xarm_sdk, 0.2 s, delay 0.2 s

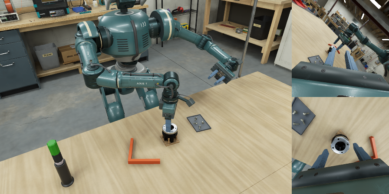R 522 -28 104, 0 0 -100, 75 -66 0, 79. L 455 263 200, 35 -94 0, -81 -30 50, 30. Base. Camera 1119 -418 721, -75 35 -56, 46 89 -5
right.set_servo_cartesian([522.5, -27.6, 103.7, -180.0, 0.1, 48.5])
right.set_gripper_position(610)
left.set_servo_cartesian([454.5, 263.0, 200.0, 90.0, -60.1, 20.2])
left.set_gripper_position(235)
base.move(0.0, 0.0, 0.0)

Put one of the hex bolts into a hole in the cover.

right.set_servo_cartesian([522.5, -27.5, 111.7, -180.0, 0.2, 48.5])
left.set_servo_cartesian([454.5, 263.0, 199.9, 90.0, -60.1, 20.3])
